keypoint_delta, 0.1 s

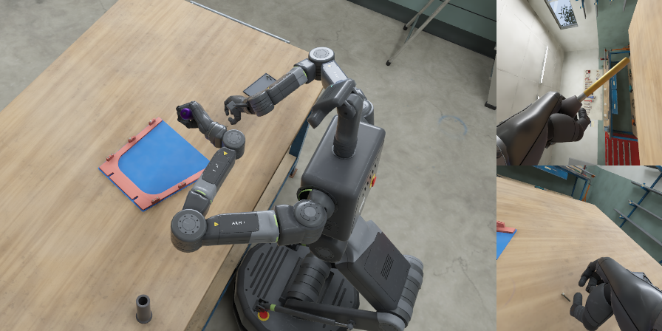R 118 1597 1378, -24 97 -6, -37 -3 93, 4, tips 18 33 106, 18 61 107, 7 43 74, -10 40 66, -21 39 59. L -74 1334 1139, -93 36 9, 11 49 -87, 0, tips 36 -63 103, 20 -35 71, 6 -34 71, -9 -30 67, -21 -29 65. Base. Camera 1631, 10 80 59, 99 -12 0

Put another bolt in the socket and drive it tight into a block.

R501505500498500505501501497t500500500i500500500m500500500r500500499l500500500 L500499500501501500501501500t499498499i502491486m500491486r498489486l500489482 B500500500
